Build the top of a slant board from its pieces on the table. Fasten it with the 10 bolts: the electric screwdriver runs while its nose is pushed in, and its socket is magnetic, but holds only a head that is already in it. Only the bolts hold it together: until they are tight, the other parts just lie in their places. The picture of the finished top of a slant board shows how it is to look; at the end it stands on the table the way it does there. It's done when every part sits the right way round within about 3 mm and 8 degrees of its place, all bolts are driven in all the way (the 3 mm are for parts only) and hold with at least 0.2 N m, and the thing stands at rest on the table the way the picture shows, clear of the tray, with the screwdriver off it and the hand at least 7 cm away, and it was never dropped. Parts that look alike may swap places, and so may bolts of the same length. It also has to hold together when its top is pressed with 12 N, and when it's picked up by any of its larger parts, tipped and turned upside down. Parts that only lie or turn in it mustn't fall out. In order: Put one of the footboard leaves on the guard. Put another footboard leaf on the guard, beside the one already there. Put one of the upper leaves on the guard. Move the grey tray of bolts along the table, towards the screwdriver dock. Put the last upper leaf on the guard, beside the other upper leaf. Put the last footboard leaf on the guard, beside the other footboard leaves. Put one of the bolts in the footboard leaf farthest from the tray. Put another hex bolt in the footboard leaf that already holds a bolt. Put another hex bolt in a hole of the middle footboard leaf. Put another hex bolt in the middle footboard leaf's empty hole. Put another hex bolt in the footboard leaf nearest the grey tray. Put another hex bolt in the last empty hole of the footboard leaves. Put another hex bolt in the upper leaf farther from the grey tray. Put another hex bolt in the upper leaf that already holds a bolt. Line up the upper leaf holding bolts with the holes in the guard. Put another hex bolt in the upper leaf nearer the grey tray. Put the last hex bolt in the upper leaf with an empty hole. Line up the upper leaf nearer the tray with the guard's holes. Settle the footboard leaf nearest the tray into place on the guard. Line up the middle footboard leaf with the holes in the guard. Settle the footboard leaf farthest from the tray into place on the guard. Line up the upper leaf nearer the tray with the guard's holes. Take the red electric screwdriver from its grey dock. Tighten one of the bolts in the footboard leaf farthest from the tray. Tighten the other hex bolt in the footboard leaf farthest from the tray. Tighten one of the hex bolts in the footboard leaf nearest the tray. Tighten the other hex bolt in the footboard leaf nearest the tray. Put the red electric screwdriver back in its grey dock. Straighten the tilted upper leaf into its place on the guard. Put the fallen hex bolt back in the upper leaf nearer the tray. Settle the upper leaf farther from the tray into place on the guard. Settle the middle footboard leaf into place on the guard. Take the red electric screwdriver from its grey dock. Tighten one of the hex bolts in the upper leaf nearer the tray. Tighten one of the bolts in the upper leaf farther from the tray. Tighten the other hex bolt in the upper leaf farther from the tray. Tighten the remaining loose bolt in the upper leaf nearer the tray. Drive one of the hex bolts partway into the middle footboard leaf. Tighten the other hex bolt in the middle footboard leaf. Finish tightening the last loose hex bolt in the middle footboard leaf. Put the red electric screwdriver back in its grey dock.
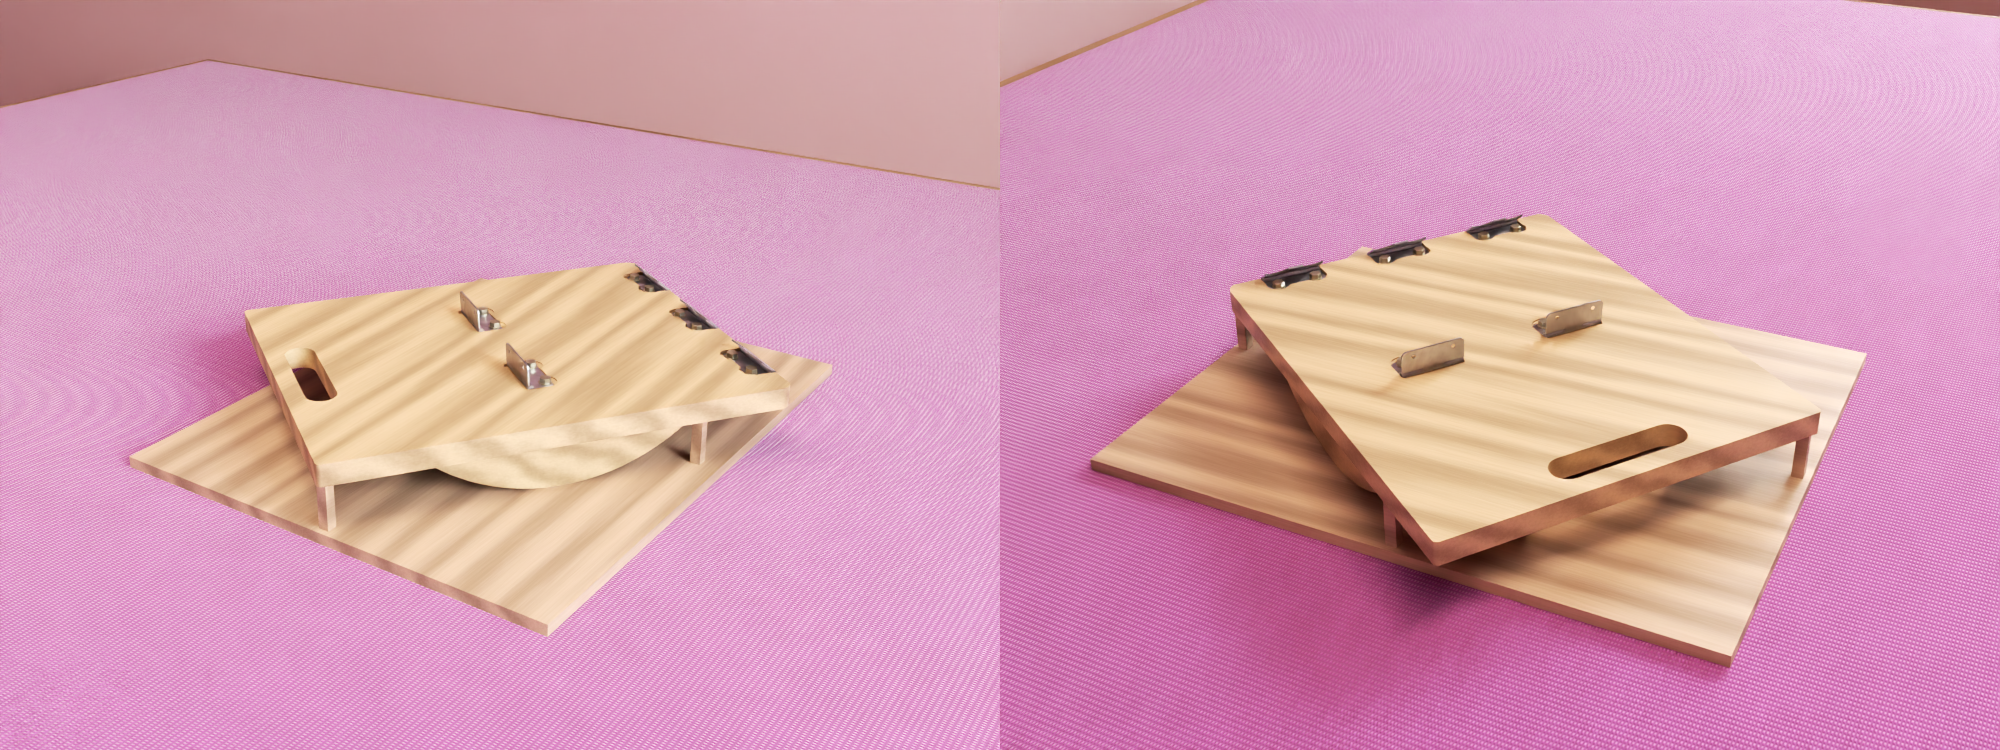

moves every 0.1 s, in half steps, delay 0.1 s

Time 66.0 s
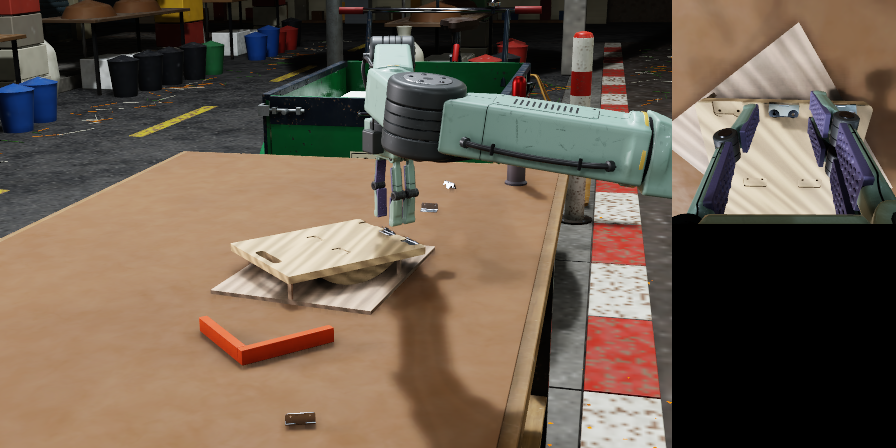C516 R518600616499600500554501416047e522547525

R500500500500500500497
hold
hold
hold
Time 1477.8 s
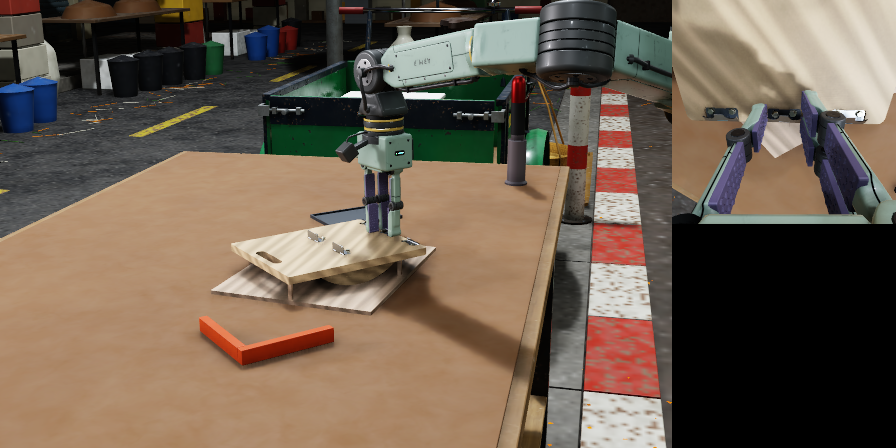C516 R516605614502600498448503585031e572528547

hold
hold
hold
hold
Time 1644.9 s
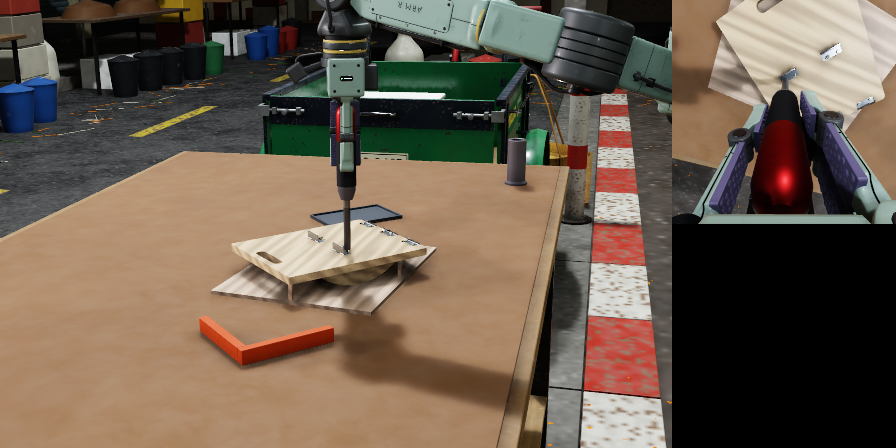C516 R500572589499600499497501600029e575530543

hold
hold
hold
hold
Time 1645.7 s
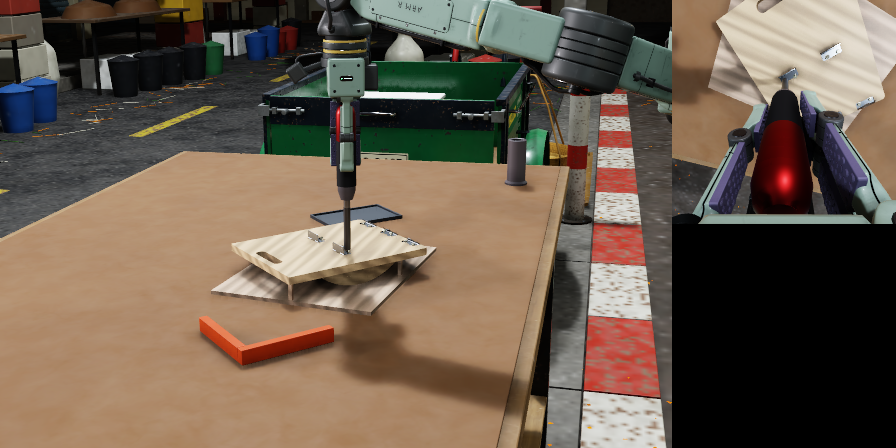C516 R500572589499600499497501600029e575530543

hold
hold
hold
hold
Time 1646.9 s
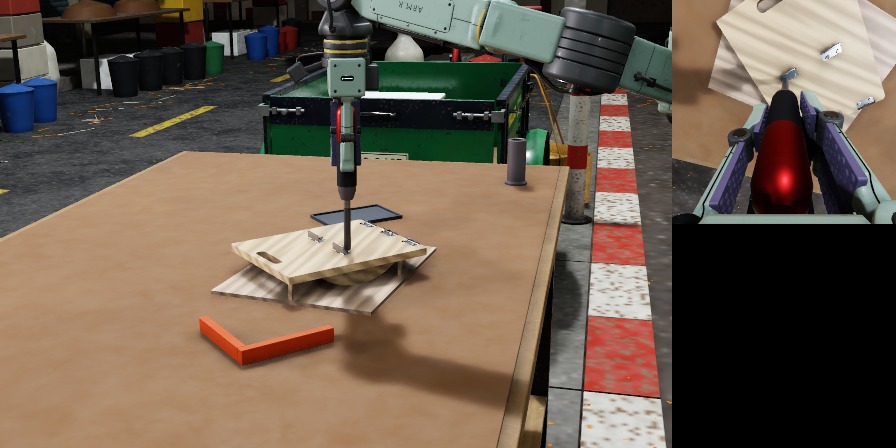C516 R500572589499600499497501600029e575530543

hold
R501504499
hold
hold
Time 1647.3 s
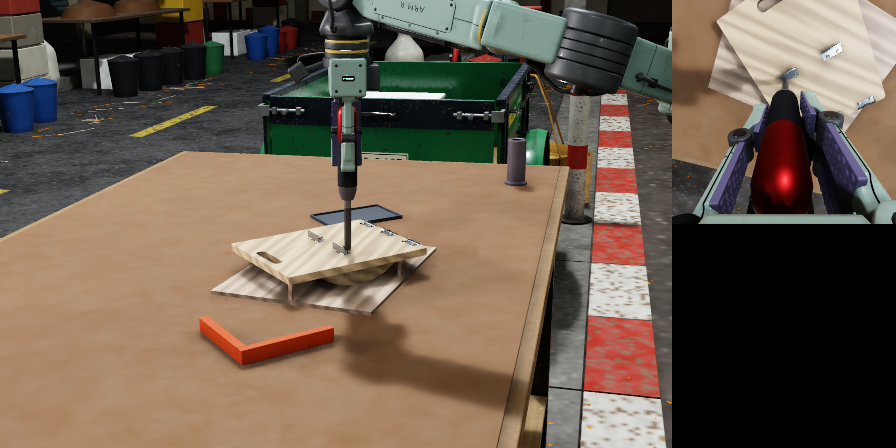C516 R500572589499600499497501600029e576530543

hold
hold
hold
hold
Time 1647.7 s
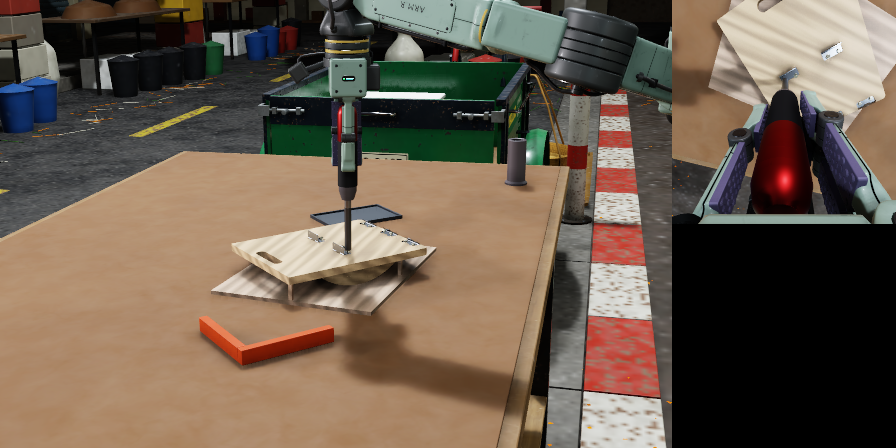C516 R500572589499600499497501600029e576530542

hold
hold
hold
hold
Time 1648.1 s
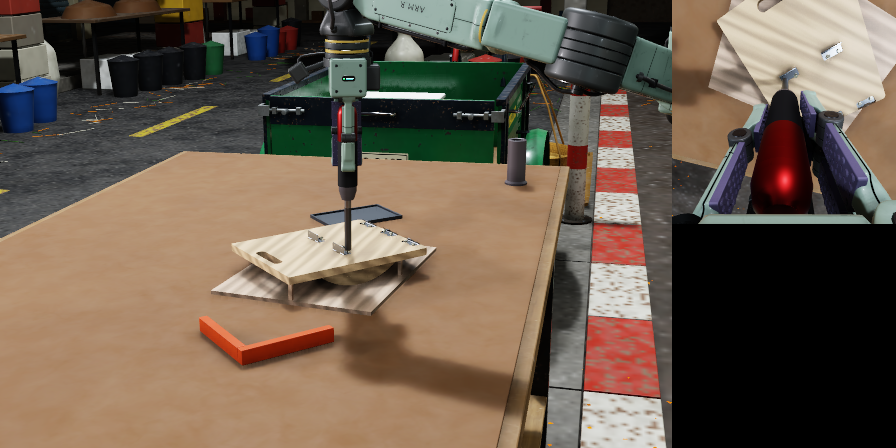C516 R500572589499600499497501600029e576530542

hold
hold
hold
hold
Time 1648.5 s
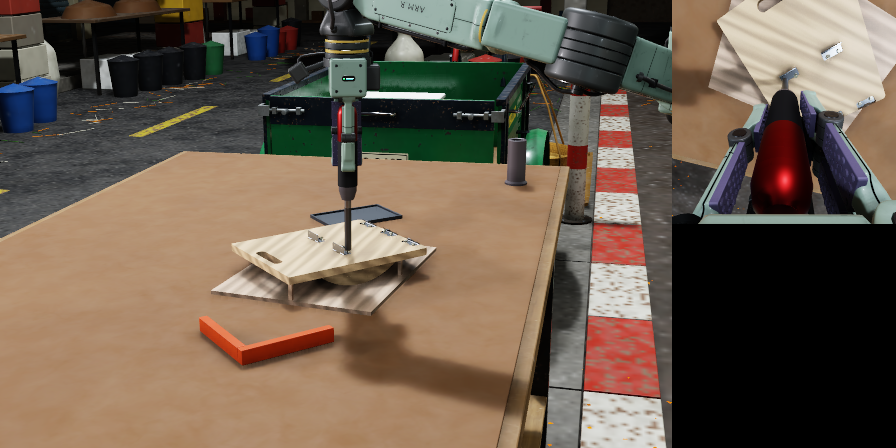C516 R500572589499600499497501600029e576530542

hold
hold
hold
hold
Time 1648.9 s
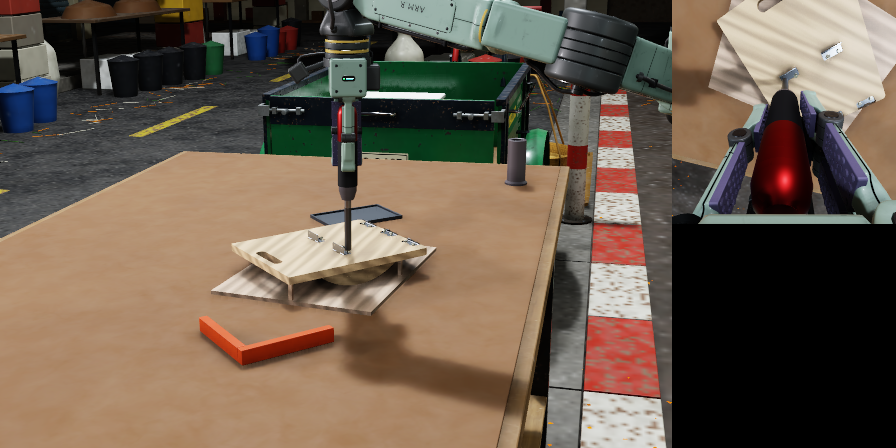C516 R500572589499600499497501600029e576530542

hold
hold
hold
hold
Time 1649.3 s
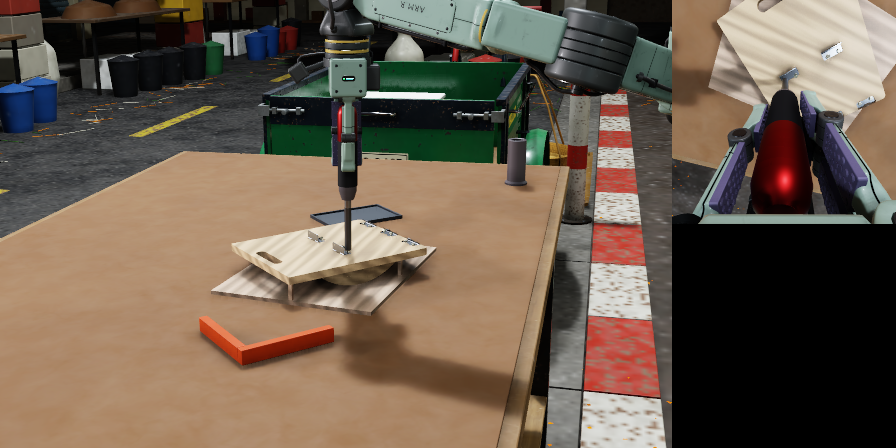C516 R500572589499600499497501600029e576530542

hold
hold
hold
hold
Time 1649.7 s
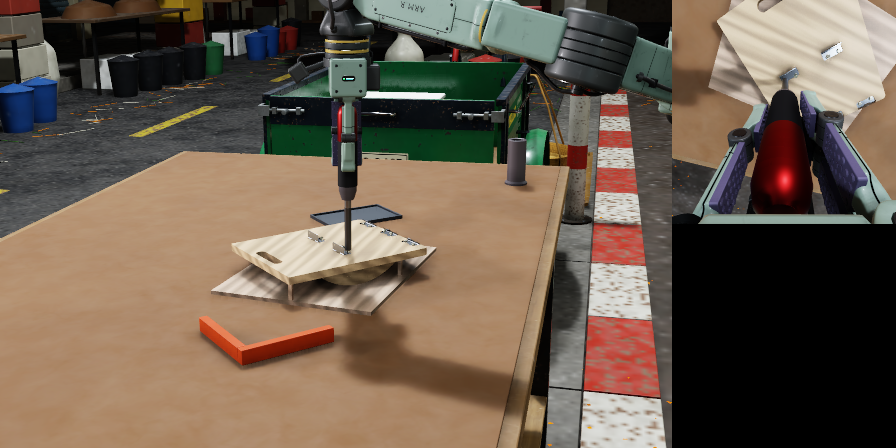C516 R500572589499600499497501600029e576530542

hold
hold
hold
hold
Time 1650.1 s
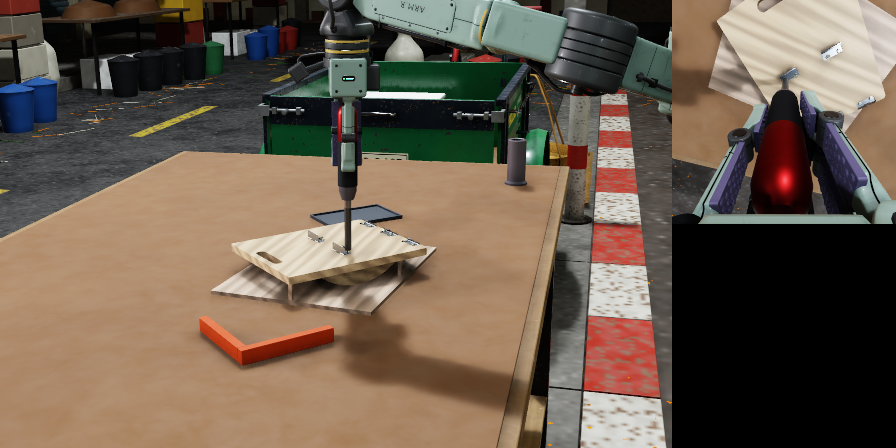C516 R500572589499600499497501600029e576530542

hold
hold
hold
hold
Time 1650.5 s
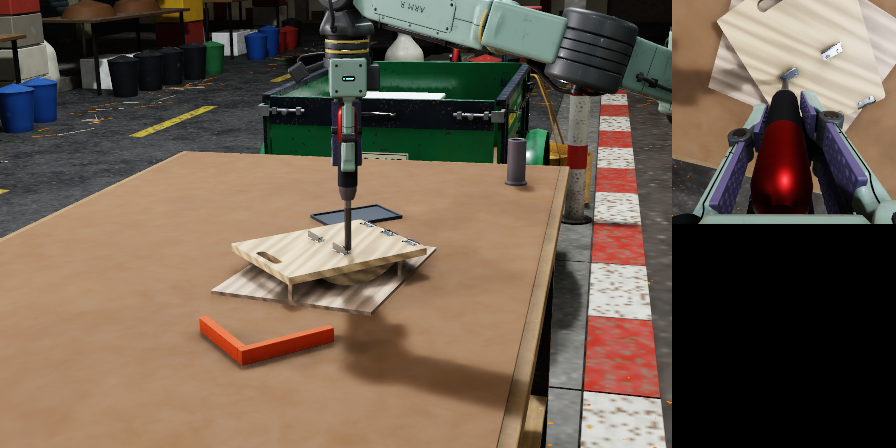C516 R500572589499600499497501600029e576530542

hold
hold
hold
hold
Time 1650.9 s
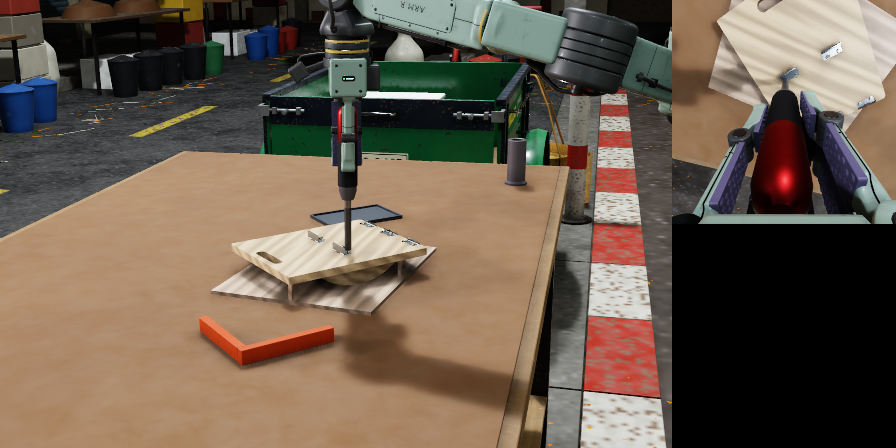C516 R500572589499600499497501600029e576530542

hold
hold
hold
hold
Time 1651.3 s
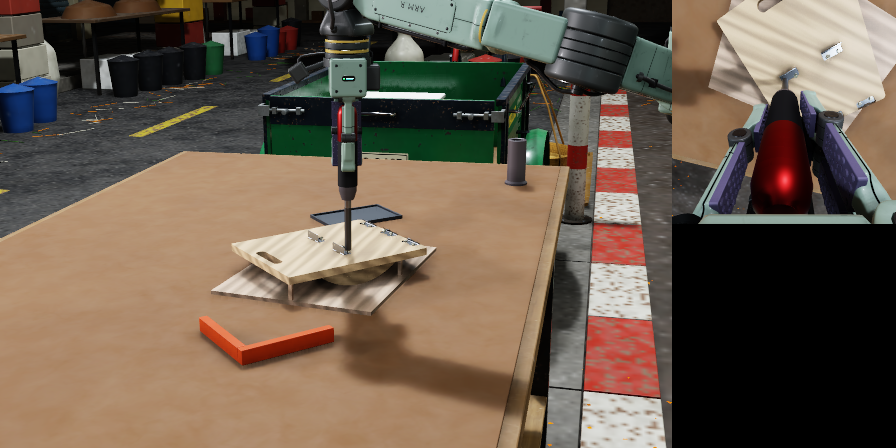C516 R500572589499600499497501600029e576530542

hold
hold
hold
hold
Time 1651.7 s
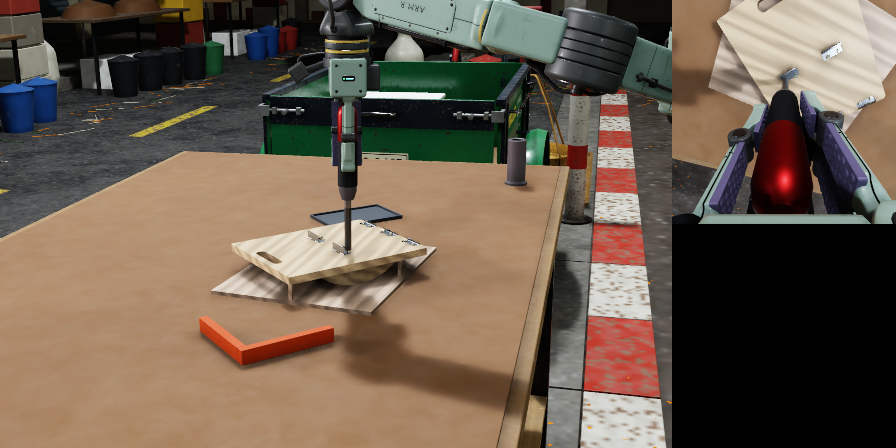C516 R500572589499600499497501600029e576530542

hold
hold
hold
hold
hold
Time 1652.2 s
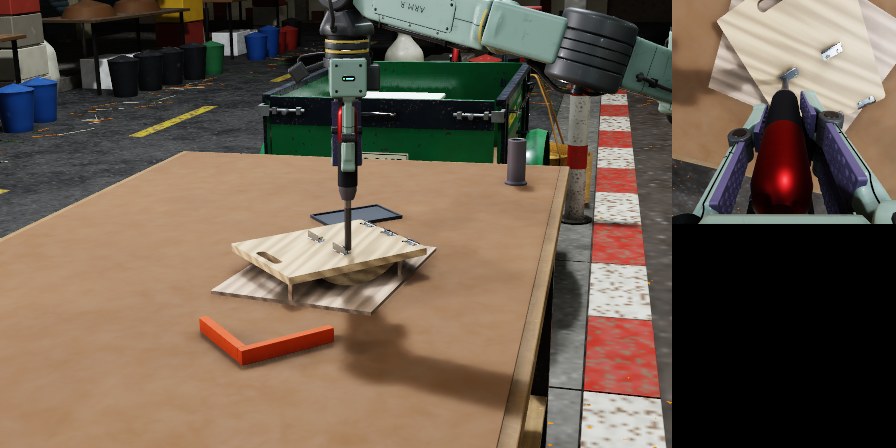C516 R500572589499600499497501600029e576530542

hold
hold
hold
hold
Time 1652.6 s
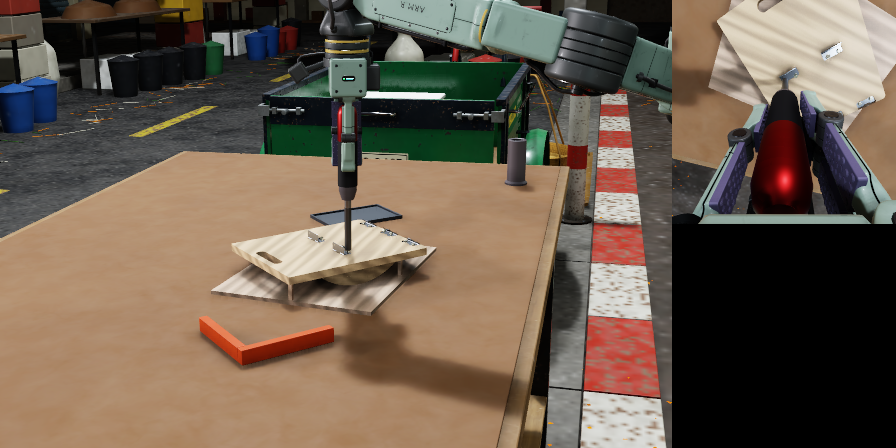C516 R500572589499600499497501600029e576530542

hold
hold
hold
hold
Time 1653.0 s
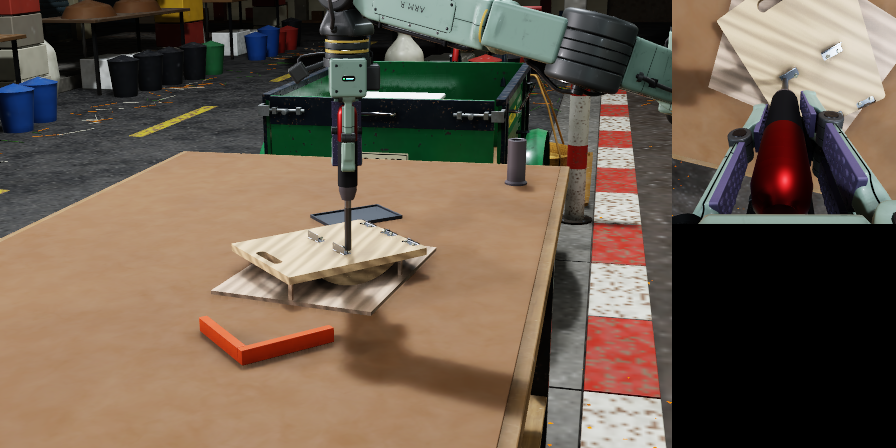C516 R500572589499600499497501600029e576530542

R500506500
R499508501
R499508501
R499508501
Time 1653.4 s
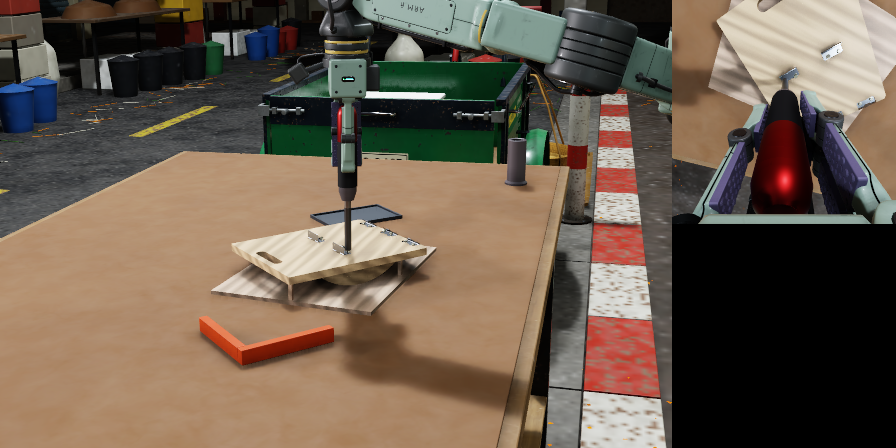C516 R500572589499600499496501600029e576530543

R500510500
R500512500
R499512499
hold
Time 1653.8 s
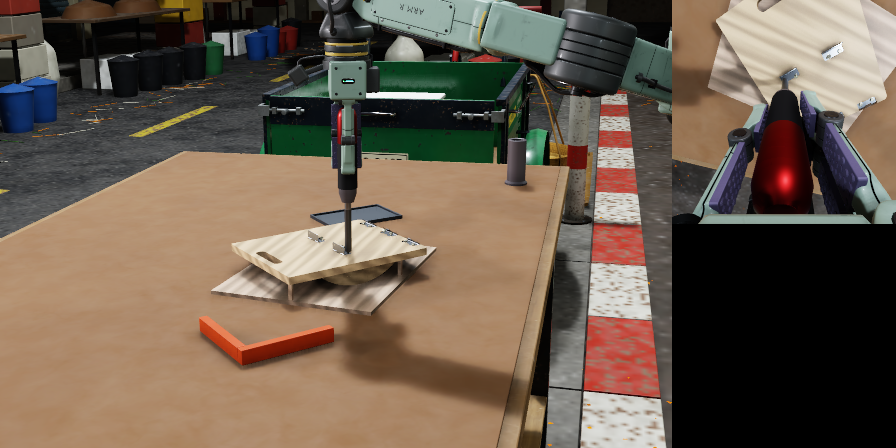C516 R500573589499600499496501600029e576531543

R500510500
hold
hold
hold
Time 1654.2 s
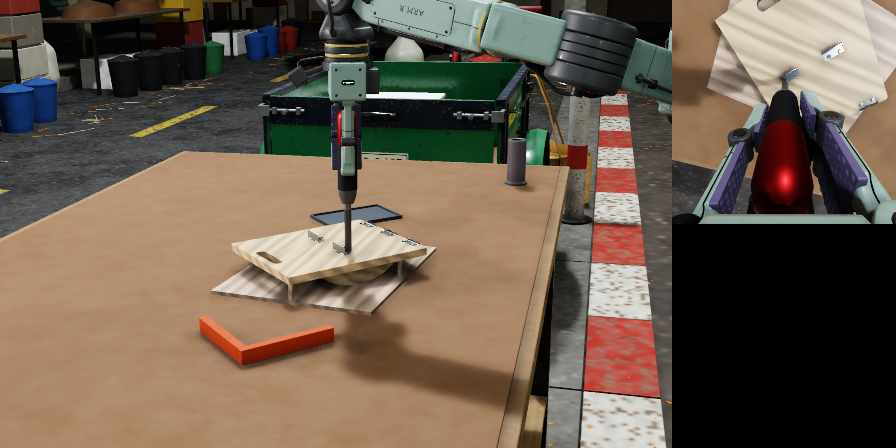C516 R500574589499600499496501600029e576531543

hold
hold
hold
hold
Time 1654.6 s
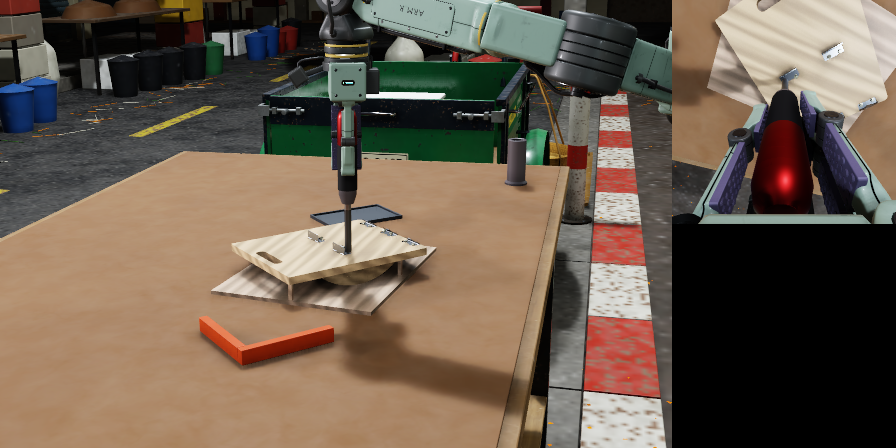C516 R500574589499600499496501600029e576531543

hold
hold
hold
hold
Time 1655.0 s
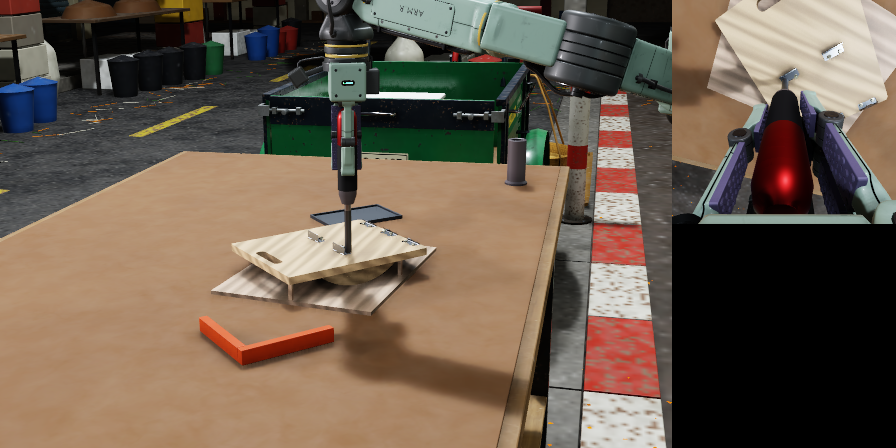C516 R500574589499600499496501600029e576531543

hold
hold
hold
hold
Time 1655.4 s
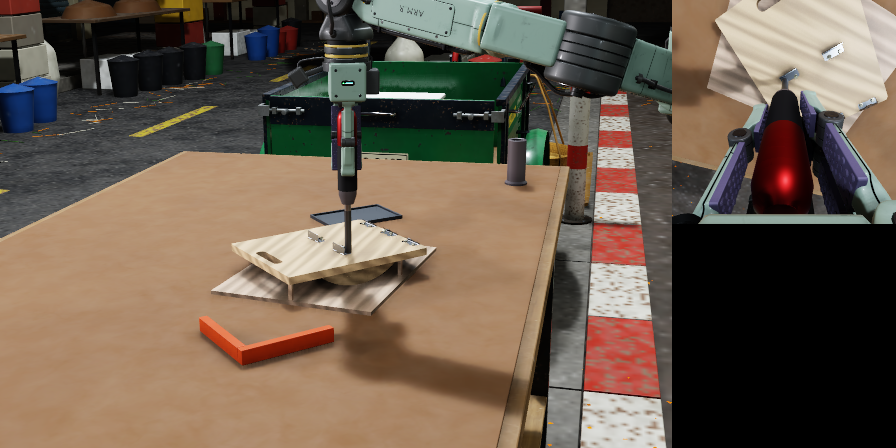C516 R500574589499600499496501600029e576531542

hold
hold
hold
hold
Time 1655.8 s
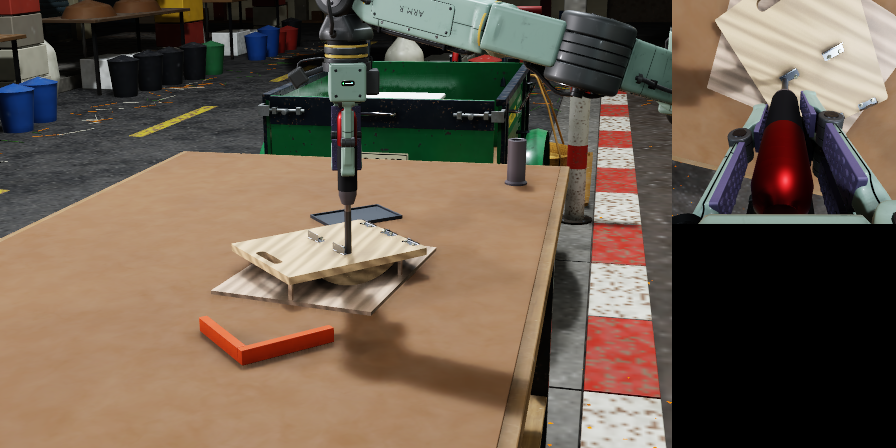C516 R500574589499600499496501600029e576531542

hold
hold
hold
hold
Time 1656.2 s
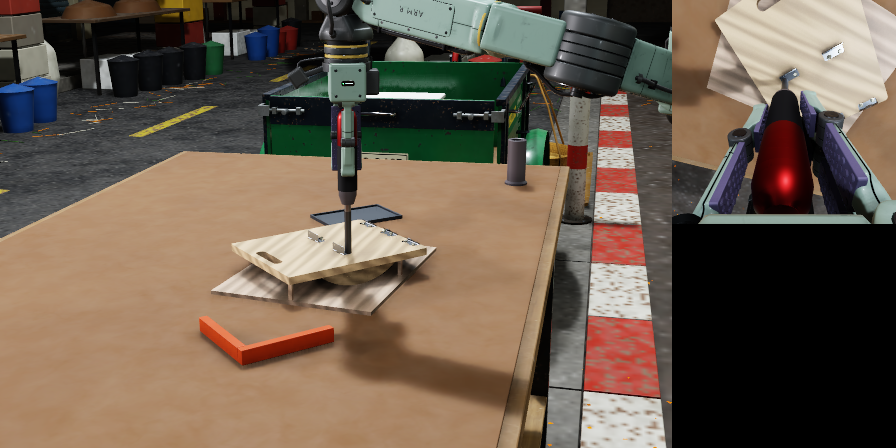C516 R500574589499600499496501600029e576531543

hold
hold
hold
hold
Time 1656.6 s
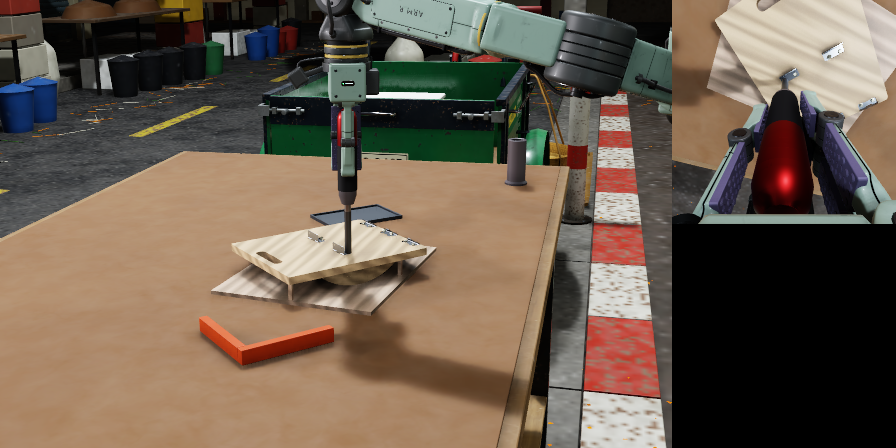C516 R500574589499600499496501600029e576531542

hold
hold
hold
hold
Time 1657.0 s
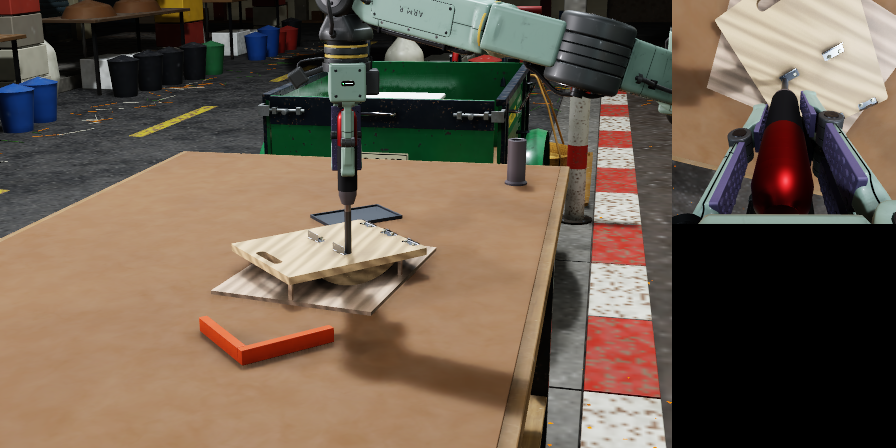C516 R500574589499600499496501600029e576531542

hold
hold
hold
hold
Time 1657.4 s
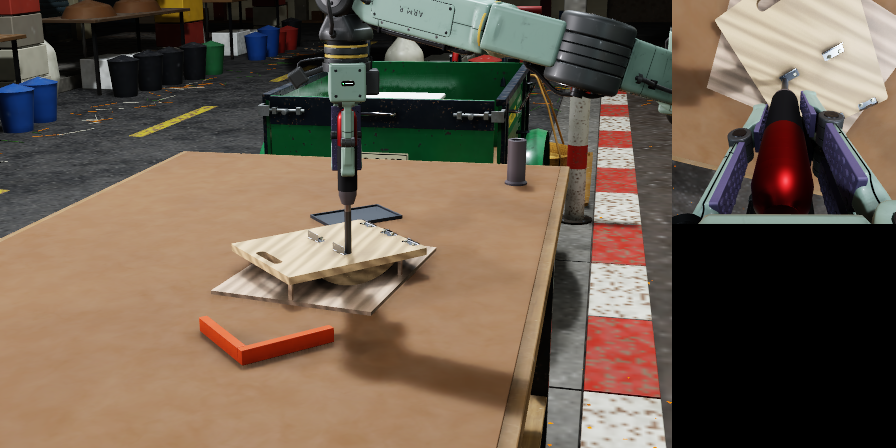C516 R500574589499600499496501600029e576531542

hold
hold
hold
hold
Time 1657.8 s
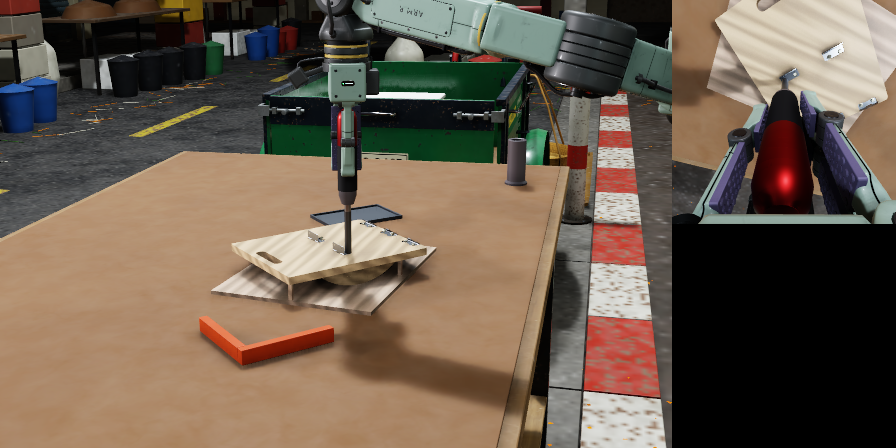C516 R500574589499600499496501600029e576531542

hold
hold
hold
hold
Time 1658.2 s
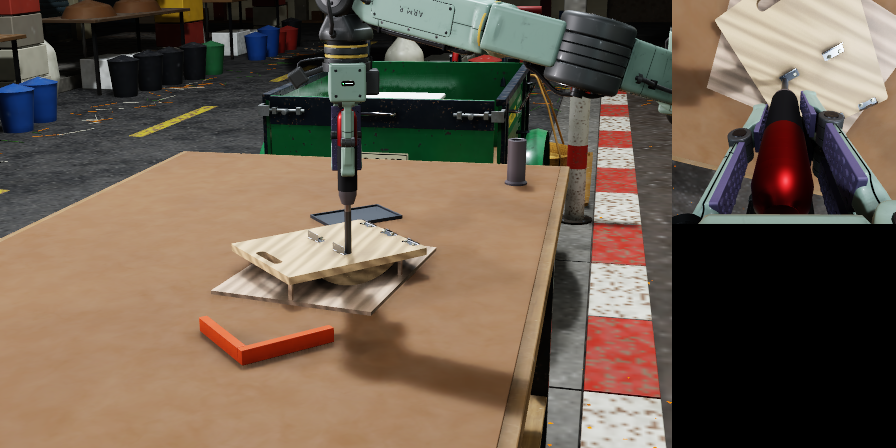C516 R500574589499600499496501600029e576531542

hold
hold
hold
hold
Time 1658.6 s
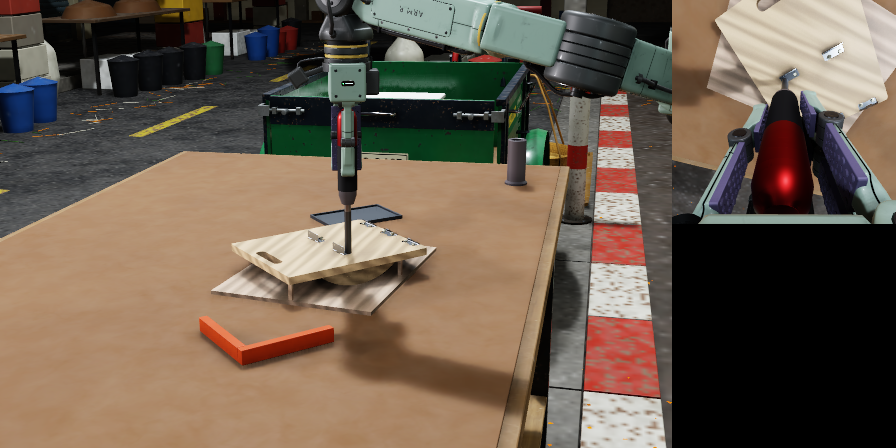C516 R500574589499600499496501600029e576531542

hold
hold
hold
hold
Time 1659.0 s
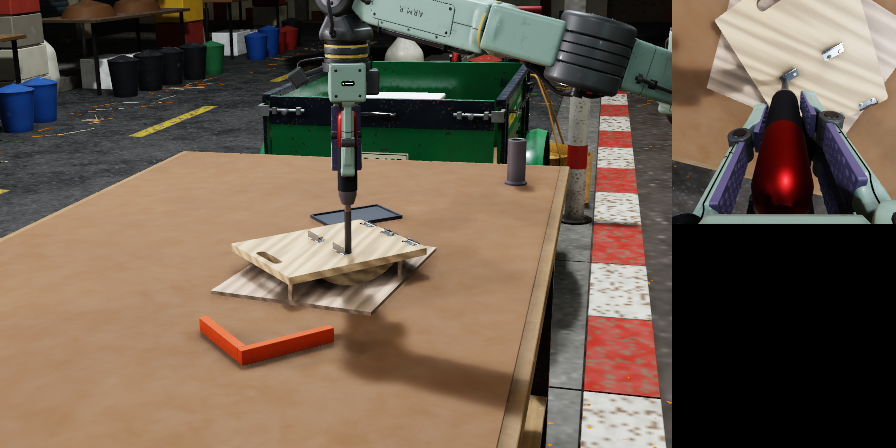C516 R500574589499600499496501600029e576531542

hold
hold
hold
hold
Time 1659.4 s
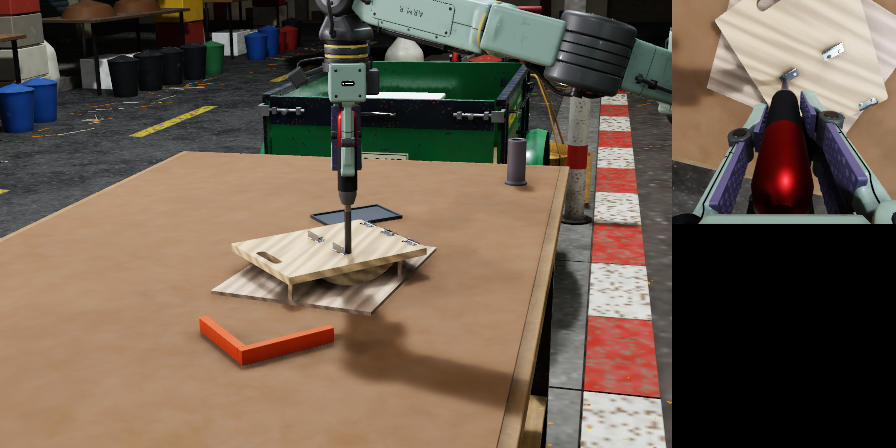C516 R500574589499600499496501600029e576531542

hold
hold
hold
hold
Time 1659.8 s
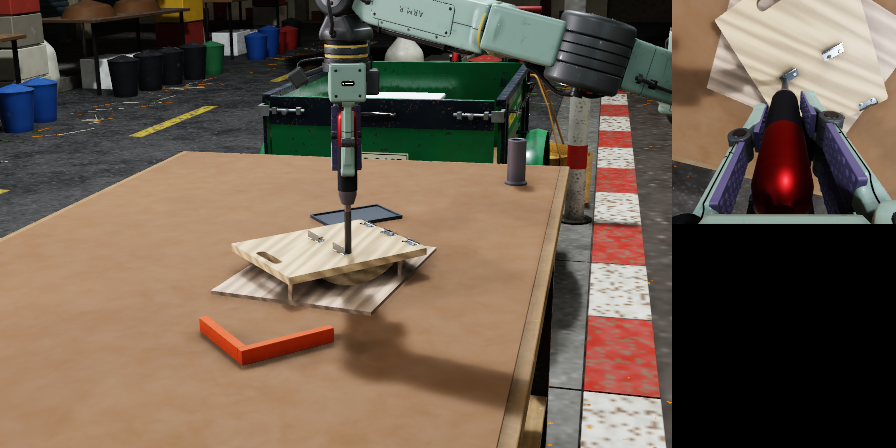C516 R500574589499600499496501600029e576531542

hold
hold
hold
R499508499
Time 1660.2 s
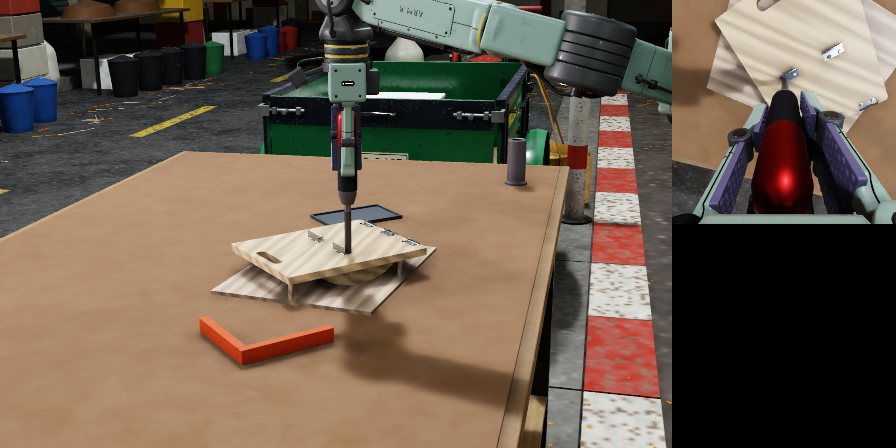C516 R500574589499600499496501600029e576531542

R499510499
R500510500
R500510500
R500510500
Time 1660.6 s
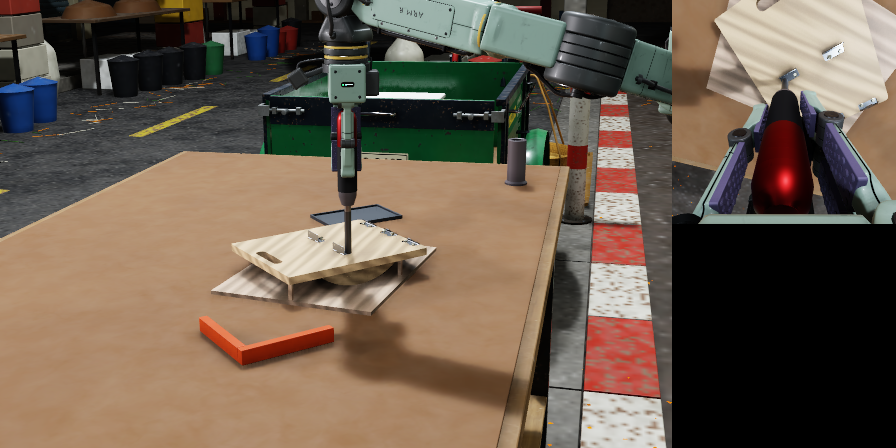C516 R500574589499600499496501600029e576531542

R500512500
hold
hold
R500512500
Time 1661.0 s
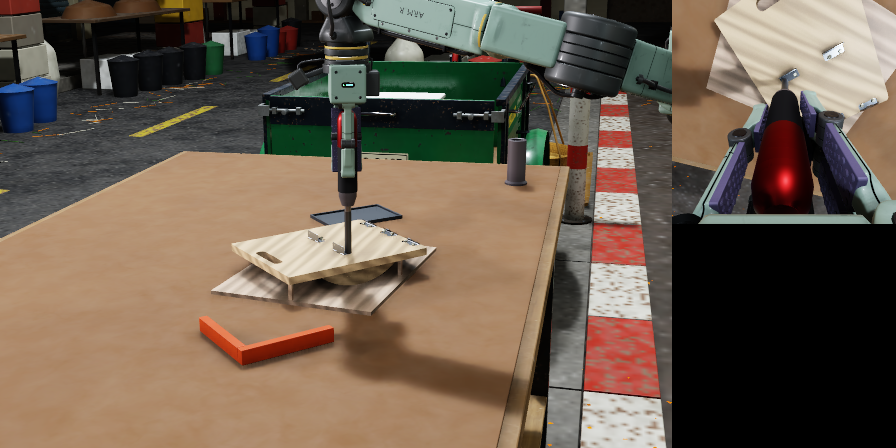C516 R500574589499600499496501600029e576531542

R500514500
hold
R499514501
hold
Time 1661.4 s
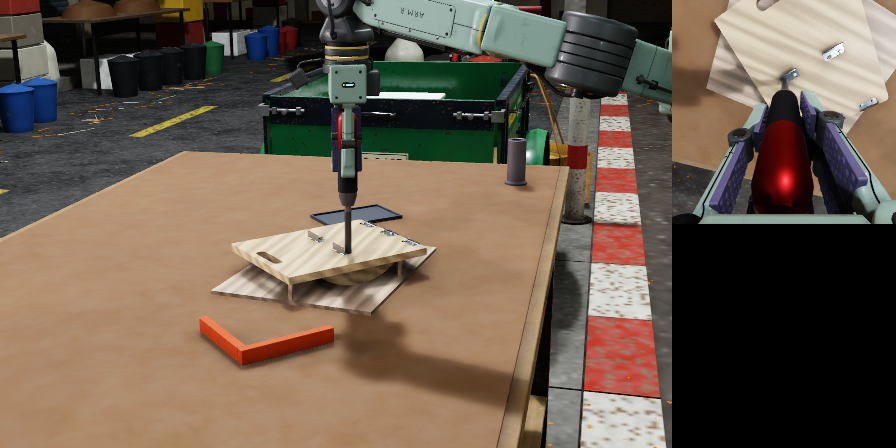C516 R500574589499600499496501600029e576531542

hold
hold
hold
hold
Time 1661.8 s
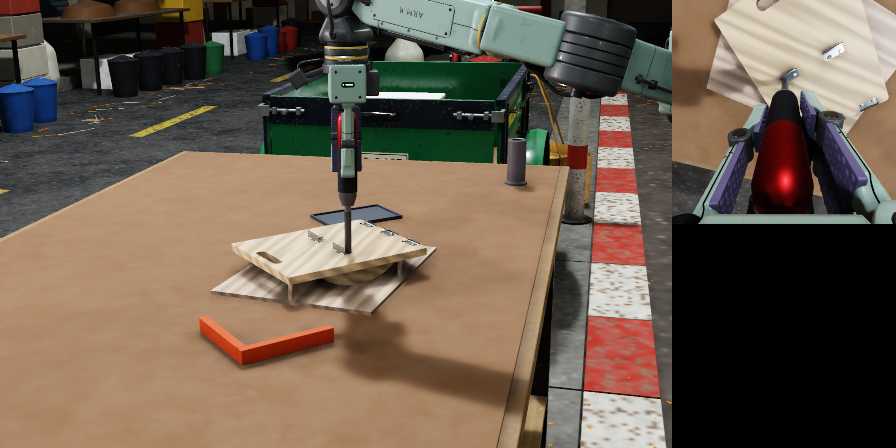C516 R500574589499600499496501600029e575531543

hold
hold
hold
hold
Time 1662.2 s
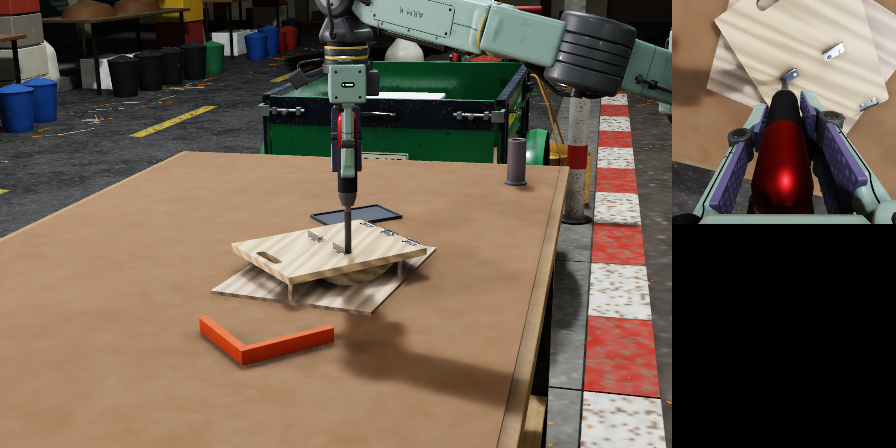C516 R500574589499600499496501600029e575531543

hold
hold
hold
hold
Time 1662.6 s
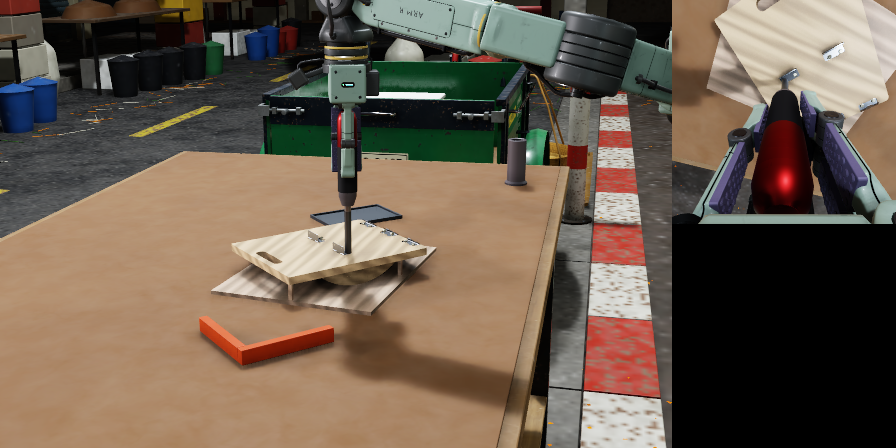C516 R500574589499600499496501600029e575531543

hold
hold
hold
hold
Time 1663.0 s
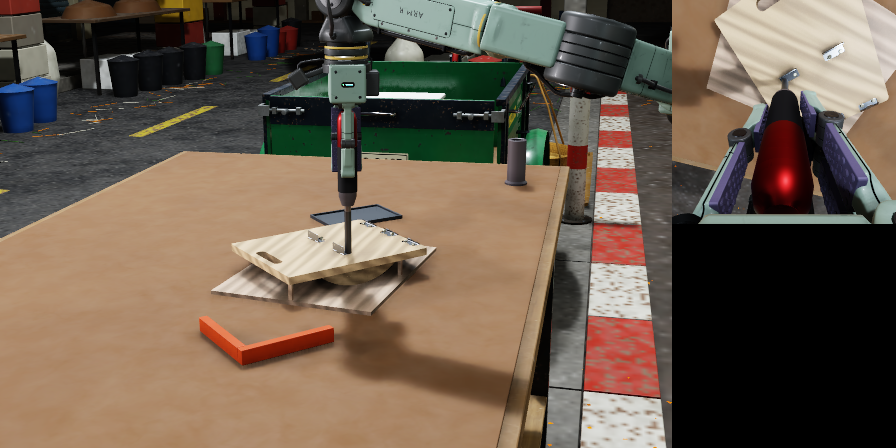C516 R500574589499600499496501600029e575531543

hold
hold
hold
hold
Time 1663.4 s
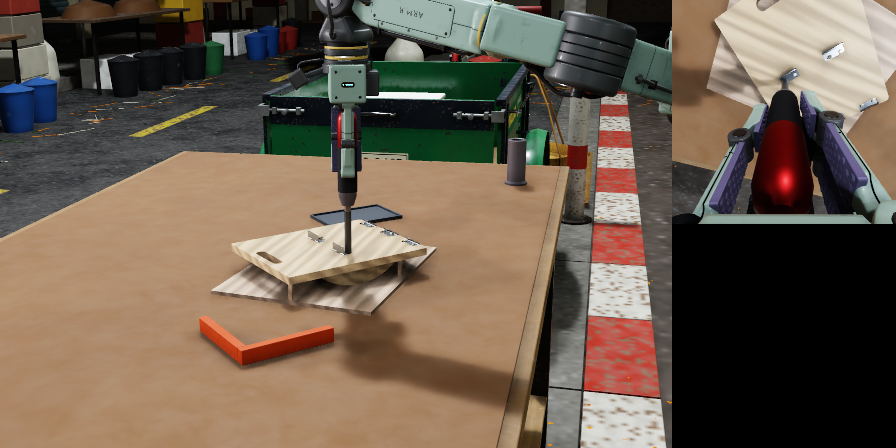C516 R500574589499600499496501600029e575531543

hold
hold
hold
hold
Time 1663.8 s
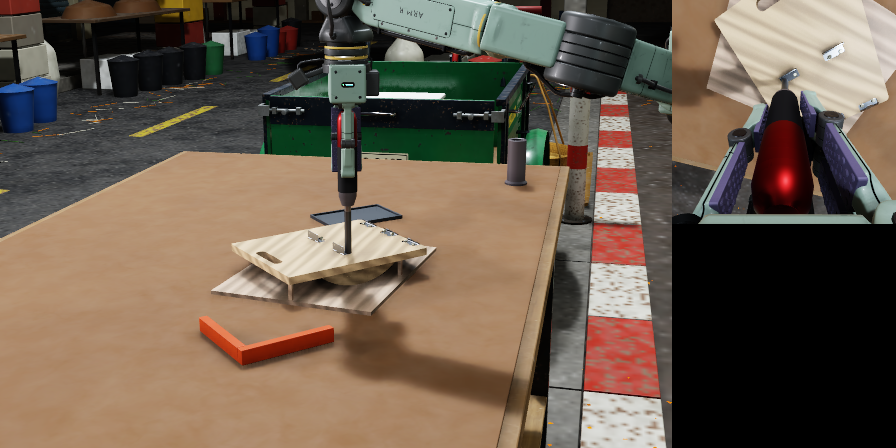C516 R500574589499600499496501600029e575531543

hold
hold
hold
hold
